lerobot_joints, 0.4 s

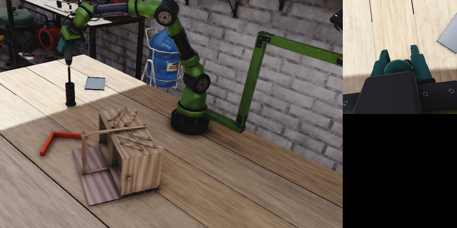R joints 22 27 -42 84 -16 49 22, 282 -488 261, 2 -62 -79, -100 -2 0, 37. Camera 1016 626 708, -71 -51 -49, -63 77 12
{"j1.pos": 21.8, "j2.pos": 27.4, "j3.pos": -42.3, "j4.pos": 83.8, "j5.pos": -15.8, "j6.pos": 49.1, "j7.pos": 22.2, "grip.pos": 40}

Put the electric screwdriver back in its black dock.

{"j1.pos": 21.5, "j2.pos": 30.0, "j3.pos": -41.9, "j4.pos": 89.0, "j5.pos": -13.4, "j6.pos": 41.0, "j7.pos": 26.7, "grip.pos": 29}
